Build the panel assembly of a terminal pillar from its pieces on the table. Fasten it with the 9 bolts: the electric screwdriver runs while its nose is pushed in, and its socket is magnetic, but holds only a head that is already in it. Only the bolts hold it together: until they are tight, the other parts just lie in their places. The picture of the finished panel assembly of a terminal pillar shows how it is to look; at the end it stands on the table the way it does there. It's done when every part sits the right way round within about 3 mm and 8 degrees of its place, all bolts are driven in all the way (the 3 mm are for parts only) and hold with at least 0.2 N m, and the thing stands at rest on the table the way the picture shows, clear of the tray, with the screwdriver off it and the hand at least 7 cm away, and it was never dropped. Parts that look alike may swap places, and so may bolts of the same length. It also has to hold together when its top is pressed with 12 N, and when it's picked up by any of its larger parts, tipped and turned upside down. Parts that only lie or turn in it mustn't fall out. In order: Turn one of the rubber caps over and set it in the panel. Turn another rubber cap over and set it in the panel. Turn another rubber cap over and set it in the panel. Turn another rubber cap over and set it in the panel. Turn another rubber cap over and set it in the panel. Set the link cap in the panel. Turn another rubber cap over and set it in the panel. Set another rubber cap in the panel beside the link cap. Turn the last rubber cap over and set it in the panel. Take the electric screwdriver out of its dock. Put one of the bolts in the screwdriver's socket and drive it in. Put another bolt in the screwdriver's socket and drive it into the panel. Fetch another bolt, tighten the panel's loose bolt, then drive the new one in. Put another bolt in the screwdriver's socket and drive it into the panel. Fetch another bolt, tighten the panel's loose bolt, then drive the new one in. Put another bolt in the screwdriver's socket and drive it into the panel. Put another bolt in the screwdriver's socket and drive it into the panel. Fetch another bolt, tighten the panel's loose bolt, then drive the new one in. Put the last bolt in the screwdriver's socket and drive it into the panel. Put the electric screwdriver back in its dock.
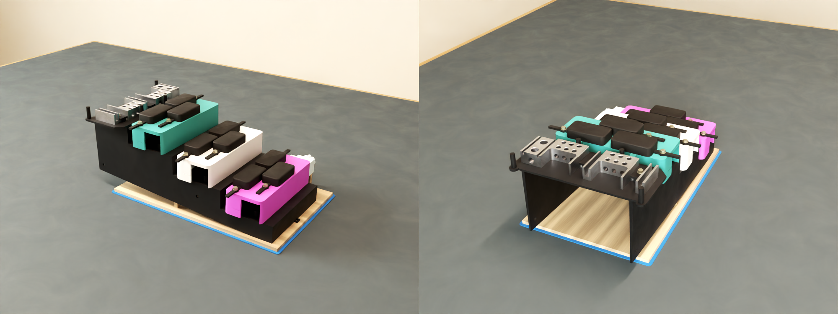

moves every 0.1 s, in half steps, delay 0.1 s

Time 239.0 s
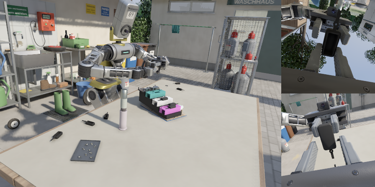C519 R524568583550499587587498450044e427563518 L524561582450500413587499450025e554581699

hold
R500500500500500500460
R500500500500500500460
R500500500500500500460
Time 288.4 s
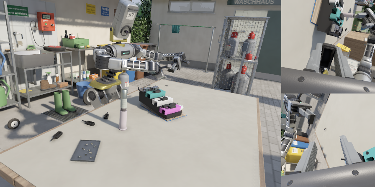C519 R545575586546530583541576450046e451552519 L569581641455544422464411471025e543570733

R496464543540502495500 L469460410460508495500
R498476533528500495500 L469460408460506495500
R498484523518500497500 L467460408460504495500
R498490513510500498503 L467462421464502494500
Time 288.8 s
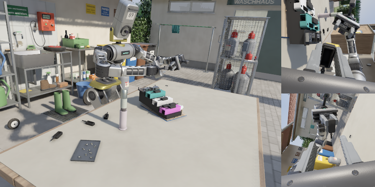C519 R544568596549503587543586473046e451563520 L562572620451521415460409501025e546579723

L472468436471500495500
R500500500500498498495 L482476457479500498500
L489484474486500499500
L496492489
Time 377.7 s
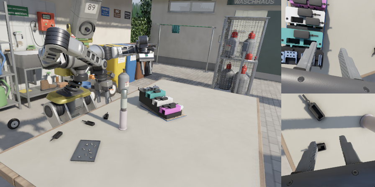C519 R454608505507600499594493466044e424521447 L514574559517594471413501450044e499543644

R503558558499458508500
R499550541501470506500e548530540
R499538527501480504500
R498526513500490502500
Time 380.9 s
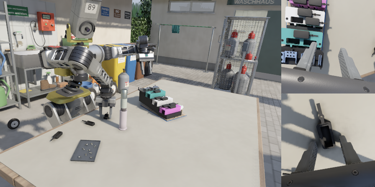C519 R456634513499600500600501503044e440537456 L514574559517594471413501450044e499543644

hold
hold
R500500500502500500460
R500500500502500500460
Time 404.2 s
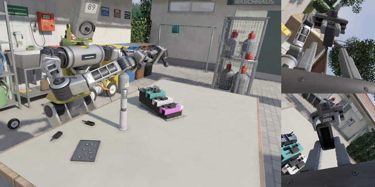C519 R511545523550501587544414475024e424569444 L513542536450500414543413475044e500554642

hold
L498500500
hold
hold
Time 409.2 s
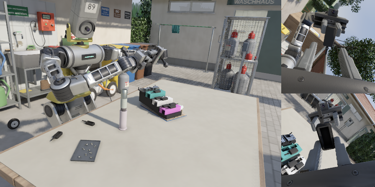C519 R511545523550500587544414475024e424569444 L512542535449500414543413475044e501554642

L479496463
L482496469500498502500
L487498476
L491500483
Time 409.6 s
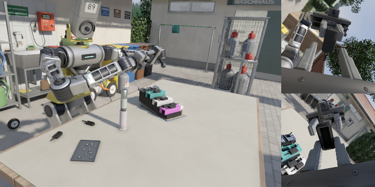C519 R511545523550500587544414475024e424569444 L508541528450500414545414474044e503554638

L494500489
L495500493
L497500494
hold
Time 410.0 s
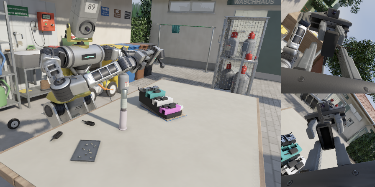C519 R511545523550500587544414475024e424569444 L506541525450500413545414474044e504555637

hold
L500500500500500500460
L500500500500500500460
L500500500500500500475
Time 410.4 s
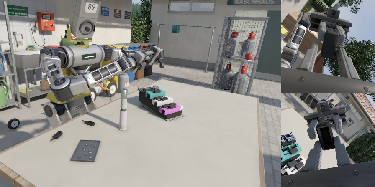C519 R511545523550500587544414475024e424569444 L506541524450500413545414474025e504555637

hold
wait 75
R500500500500500500520
hold
hold
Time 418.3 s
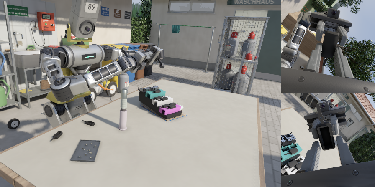C519 R511545523550500587544414475044e424569444 L506542524450500413545414474025e504555637

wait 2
R497500496 L503500504502500498500
R492500489 L505500507501500496500
R480504481494498501500 L510508512500500488500
R467510476484498503500 L515518516500502478500
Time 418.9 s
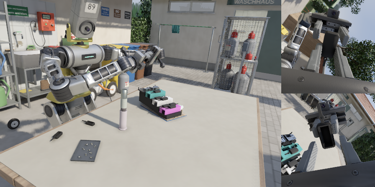C519 R511545522550500587544414475044e423569443 L506542525450501413544414474025e504554637

R450516471472496505500e457456463 L518528519502504465500
R435524469463494509500 L522534518502504455500
R423532469455490512500 L526538518501506449500
R417540470450486513500 L528538519502510445500
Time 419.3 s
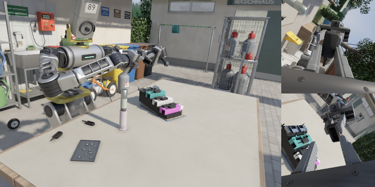C519 R500548516547519586548413493044e414561436 L510547529450514414520406473025e503554638

R417548470446484514500 L528540519502512445500
R420554472448482514500 L528542521502514447500e503488495
R422562476450480515500 L526544522504518446500
R425568477452480517500 L526544520504520446500
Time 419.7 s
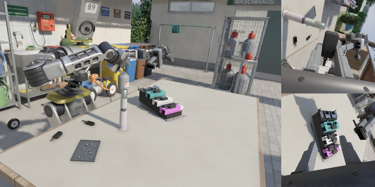C519 R482558509534555576555422531044e405551432 L517556534453536419478407472025e504552637

R427576477454480517500 L526542520505522448500
R431582476458478516500 L526540520505524450500
R430584474462478517500 L526540522505528452500
R429584476467480518500e489500498 L526542522507530452500
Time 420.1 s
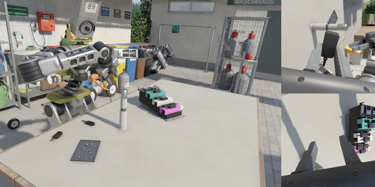C519 R466575504516581556555445563044e401548431 L523566538458556429439424476025e505551635

R433584476469480518500 L528540521508530454500
R438584475469480518500 L528538521508534456500
R441586476471480520500 L529540523511536457500
R441586476473480519500 L526540522511536459500
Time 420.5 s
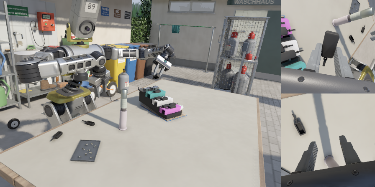C519 R451594498497593536549470582044e399549430 L529574543465574442413452491025e507551632

R447586477475482517500e511518502 L526538522511538461500
R453586478479484516500 L526538522512540463500e506494487
R466574482482488513500 L528538521514542465500
R475560488488490510500 L531534523516544465500
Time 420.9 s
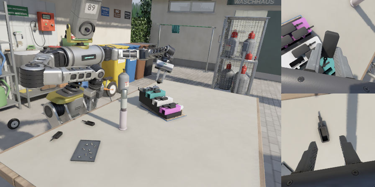C519 R439613493481597516539493592044e401554431 L535583548475587458403479516025e508551629

R486544492493494505500 L531536525517544468500
R495528497496498503500 L531534525517546472500
R498514498 L529536525520546474500
L529538525520546476500
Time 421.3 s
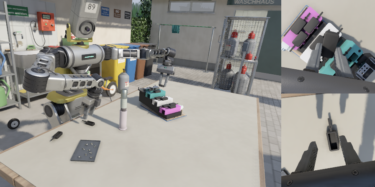C519 R436623491475596509535501594044e404558432 L542591553485596476412498547025e509550625

R500500500 L527540524518544478500
L522542522517540483500
L516540519516532489500
L509536515511522492500
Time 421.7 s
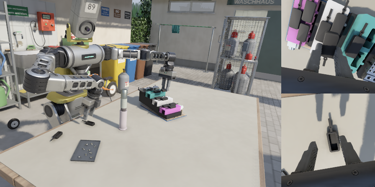C519 R436624491475596509535501594044e403558432 L547600559496600494432502574025e510551623

L502530512507512495500
L499524508
L499514504
hold
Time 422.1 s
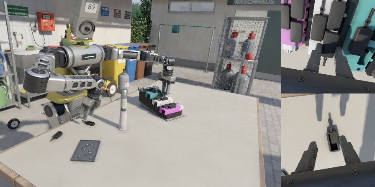C519 R436624491475596509535501594044e403558432 L548606561500600500441500581025e510553623

hold
hold
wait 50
R504504499 L502504502504502501500
R510512498 L507508503510502500500
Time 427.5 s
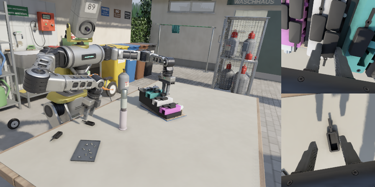C519 R436624491475596509535501594044e403558432 L548607562500600500441500581025e510553623

R518520499500502500500 L509512504514502499500
R525528502502504500500 L509514506516502501500
R523530502502504500500 L507512505512500500500
R516526499 L503510504506500499500
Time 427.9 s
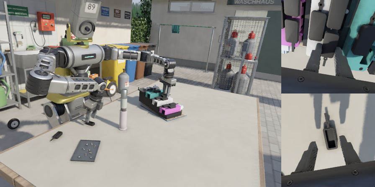C519 R439628491475596510537500593044e406561433 L550609563499600510442491581025e512553618

R508520501 L500506502502500500500
R502516502 L498504498
R502514500 L495502495
R500510498 L493502493
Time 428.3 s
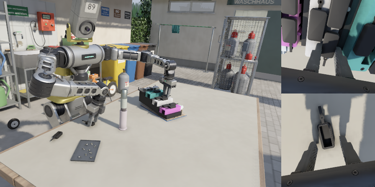C519 R442633491475596510537500593044e408563434 L550611563499599513442489581025e512554617

R500506498 L493502493
R500502498500500500460 L493502495498500502500
R500500500500500500460 L493504495497500505500
R498500500500500500460 L493504495495500507500
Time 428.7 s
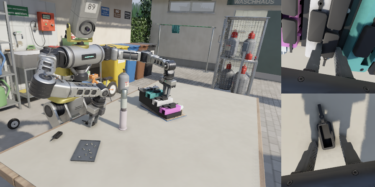C519 R442634491475596510537500593039e408564434 L550611563499599513441489580025e512554617

L495506495495502507500
R500500500 L497506494495502507500
L499504494
L502504491496500503500
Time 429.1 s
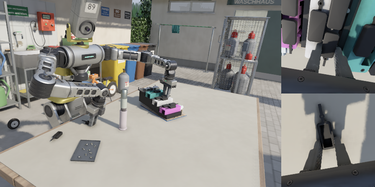C519 R441634491475596510537500593024e408564434 L550611563496599510442489581025e512554617

R500494500 L504504491
R500486500 L506502491496500499500
R502476500 L507504493493500497500
R502466498 L507504493489498494500
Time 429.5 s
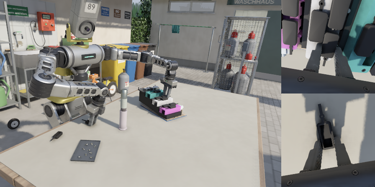C519 R441633491476596510537500593024e407563434 L550611562494599510442489581025e512554616

R500458500 L507504493489500494500
R500454502 L507506493491502496500
R502462500 L505506493493502495500
R502474500 L505508495493502493500
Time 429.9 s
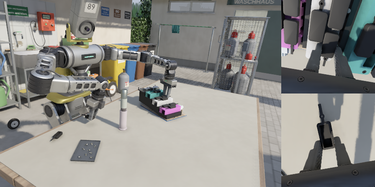C519 R441624491476597510537500593024e407559433 L550611563496600505442494581025e511555619

R502486500 L504508497493500493500
L502508498493500495500
L502506498495500497500
L502506498
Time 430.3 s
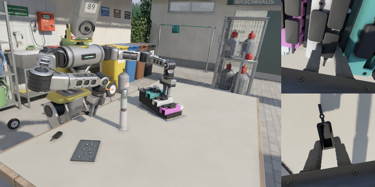C519 R441620491475596510537500593024e407558433 L550612563500600501442499581025e510555622

hold
hold
R500500500
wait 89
L502506498498500500515
L502506498498500500507
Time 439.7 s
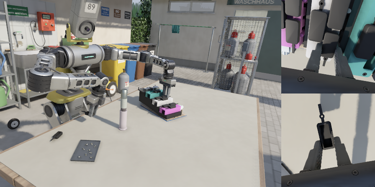C519 R441620491475596510537500593024e407558433 L550612563500600500442500581025e510555623

hold
hold
R502494500500504500500 L500496500
R504484501500508498500 L500490502
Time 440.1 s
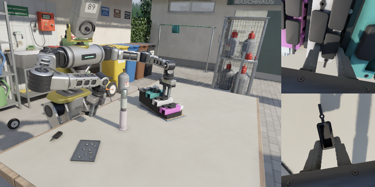C519 R441620491475596510537500593024e407558433 L550612562500600499442501581032e510555623

R508468501500516498500 L500484502
R513450502500526498500 L500482502
R517432503499536496500 L498482500
R521414502501544496500 L498484498
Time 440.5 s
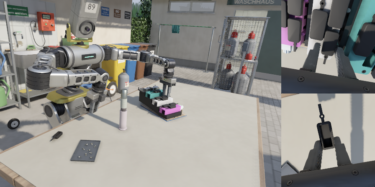C519 R443613491478597513549500587024e406555432 L550609563500600499442501581032e510554623

R521406504504550497500e487454496 L493478493494502503500
R522406508504552499500 L485468482487502508500
R525410512506554499500 L472460471478502512505
R528412509506554499500 L458454459467502518500
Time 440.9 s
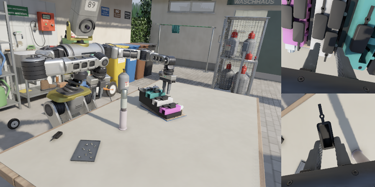C519 R448593492487597520577497564024e404545431 L549604561497600494442503582032e510551624

R528412507508556501500e493460505 L448446447460502524500
R524418508511556502500 L442444437454504527500
R523426504511556504500 L441442435452504527500e495510515
R521436504513554506500e489472504 L442440437450504527500
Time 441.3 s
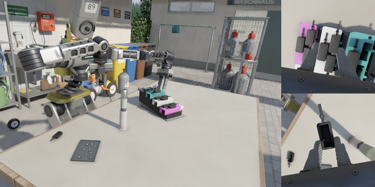C519 R454574494497596529596495526024e402537432 L538593549481592466442517580037e509554627

R520452507515554505500 L442442439450504527506
R521468506516554507500 L444442439448504528500
R521482506516554509500 L442442437448502528500
R523492506518554509500 L438440438450502527500
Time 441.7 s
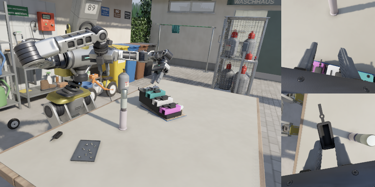C519 R458563496507592538599499484024e400533433 L525580536463567436440535572043e507557630

R523496506520552509500 L436436439450502525500
R523498506520550511500 L440434438450502525500
R525500506523550514500 L449440444452502525505
R525500504523550514500e487500496 L457450455457502522500
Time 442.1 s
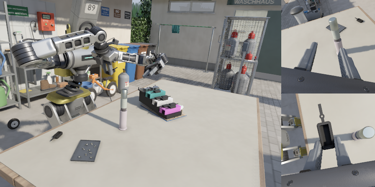C519 R464561497517587546584512448024e397533432 L511566522452531418432547557043e506564630

R523498504525550514500 L467462465468500516497
R521496506525548516500 L478474478479500510500
R521498506528546517500 L485486486487500506500
R523498504530546517500 L495494495
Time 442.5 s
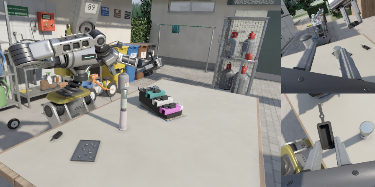C519 R469561498526580554557533424024e395534431 L504557514449503414426551545045e505571627

R521500502530544519500
R521500504530542521500
R521500506532542521500
R521500506534540520500e492500499
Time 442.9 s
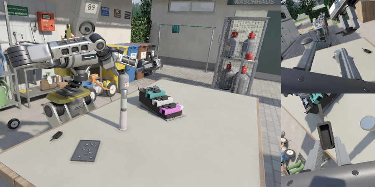C519 R474561499534572561523557421024e394536431 L503556513450500414426551544045e505572626

R521498506535538522500
R521496506535538524500
R523496506537536524500
R523494504537534524500
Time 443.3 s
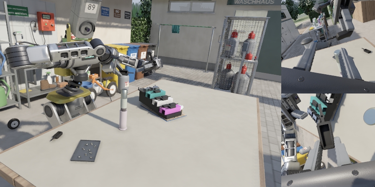C519 R479561500542561567489577437024e392536430 L503556513450500414426551544045e505572626

R523496502537532526500
R521496504539532525500
R521494504539530525500
R521494504542528527500
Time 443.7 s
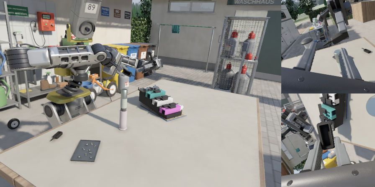C519 R484560501549550572460586467024e393538430 L503556513450500414426551544045e505572626

R521492504542526529500
R521490504542524529500
R521486504543522527500
R521482504543520527500
